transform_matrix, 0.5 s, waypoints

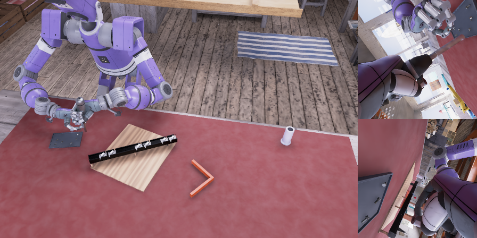R 483 43 79, 68 69 -26, -71 70 0, 0, tips 18 39 106, 19 51 108, 7 45 64, -10 42 57. L 559 81 207, 93 -31 -18, 31 95 -2, 0, tips 36 -65 102, 20 -36 71, 5 -35 70, -9 -31 65. Base. Camera 1317 710 1082, -70 -15 -70, -21 98 -1
right matrix: -0.178 -0.710 0.681 0.483 -0.183 0.704 0.686 0.043 -0.967 -0.002 -0.255 0.079; gripper: 0.000; thumb: 0.018 0.039 0.106; index: 0.019 0.051 0.108; middle: 0.007 0.045 0.064; ring: -0.010 0.042 0.057
left matrix: -0.180 0.306 0.935 0.559 0.035 0.952 -0.305 0.081 -0.983 -0.022 -0.182 0.207; gripper: 0.000; thumb: 0.036 -0.065 0.102; index: 0.020 -0.036 0.071; middle: 0.005 -0.035 0.070; ring: -0.009 -0.031 0.065
base: 0.000 0.000 0.000

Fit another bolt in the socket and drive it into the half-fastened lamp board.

right matrix: -0.179 -0.710 0.681 0.482 -0.182 0.704 0.686 0.043 -0.967 -0.001 -0.255 0.079; thumb: 0.018 0.042 0.105; index: 0.020 0.047 0.105
left matrix: -0.232 0.302 0.925 0.564 -0.118 0.935 -0.335 0.090 -0.966 -0.187 -0.181 0.174; thumb: 0.034 -0.073 0.098; index: 0.021 -0.044 0.056; middle: 0.007 -0.042 0.055; ring: -0.010 -0.043 0.052
